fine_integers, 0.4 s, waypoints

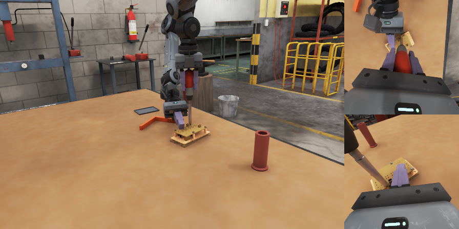R 368 -8 55, 29 89 -35, 95 -31 0, 0. L 320 -19 193, -1 0 -100, -88 47 1, 35. Base. Camera 819 714 400, -47 -82 -33, -86 51 -4
36757,-778,5493,-17379,-12637,-12057,0,32004,-1850,19342,16094,-26921,-88,3450,0,0,0

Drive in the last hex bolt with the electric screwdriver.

36473,-985,4835,-17658,-12748,-11834,17,31910,-1843,18655,16261,-26898,-46,45,30,-35,10
